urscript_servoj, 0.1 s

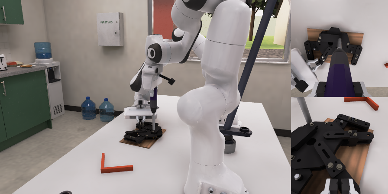R joints -33 49 48 130 46 40 36, 475 -91 49, -30 84 -45, 94 34 0, 5. L joints 29 -10 21 142 4 48 46, 361 14 259, 2 0 -100, 0 100 0, 34. Camera 17 1081 545, 33 -91 -26, -94 -34 -1
servoj([-0.5831, 0.8515, 0.8385, 2.2655, 0.7955, 0.6912, 0.6234]) # right
rq_move(240) # right
servoj([0.4988, -0.1830, 0.3583, 2.4718, 0.0668, 0.8300, 0.8063]) # left
rq_move(148) # left

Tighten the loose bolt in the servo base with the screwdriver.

servoj([-0.5787, 0.8566, 0.8342, 2.2643, 0.7946, 0.6856, 0.6240]) # right
rq_move(232) # right
servoj([0.5074, -0.1484, 0.3831, 2.4099, 0.0532, 0.8573, 0.8511]) # left
rq_move(179) # left
